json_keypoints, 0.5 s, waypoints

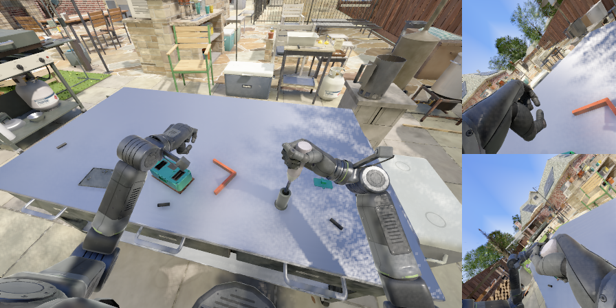R 420 -28 284, -51 86 6, 86 49 16, 0, tips 37 65 102, 19 35 72, 5 33 72, -9 28 69, -21 28 68. L 511 268 188, 47 1 -88, -86 20 -46, 0, tips 18 -36 107, 18 -58 108, 6 -43 74, -10 -40 66, -21 -39 59. Base. Head 14 42. Camera 105 20 597, 68 17 -71, 23 -97 -1
{"right": {"points": [480.8, -131.0, 276.4, 411.5, -32.6, 281.9, 428.6, -22.8, 285.2], "thumb": [36.5, 65.3, 101.8], "index": [19.3, 35.0, 71.9], "middle": [5.1, 33.3, 71.9], "ring": [-8.9, 28.4, 68.7], "little": [-20.9, 27.6, 67.9]}, "left": {"points": [454.9, 267.3, 293.6, 502.8, 270.2, 183.1, 520.2, 266.1, 192.3], "thumb": [17.8, -35.6, 106.6], "index": [18.4, -58.4, 107.9], "middle": [6.2, -43.1, 74.4], "ring": [-9.6, -40.1, 65.8], "little": [-21.2, -39.3, 59.4]}, "base": [0.0, 0.0, 0.000], "head": [0.236, 0.729]}

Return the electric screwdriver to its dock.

{"right": {"points": [481.8, -131.3, 266.3, 412.4, -33.0, 270.9, 429.5, -23.1, 274.2], "thumb": [34.3, 73.3, 96.9], "index": [21.3, 44.0, 51.9], "middle": [4.6, 43.1, 57.7], "ring": [-9.9, 40.4, 52.7], "little": [-22.1, 40.6, 45.0]}, "left": {"points": [454.8, 267.4, 293.6, 502.7, 270.4, 183.1, 520.0, 266.3, 192.3], "index": [18.3, -58.2, 107.9], "middle": [6.2, -43.4, 74.5], "ring": [-9.6, -40.1, 66.6], "little": [-21.3, -39.4, 60.0]}, "base": [-0.1, 0.0, 0.000]}
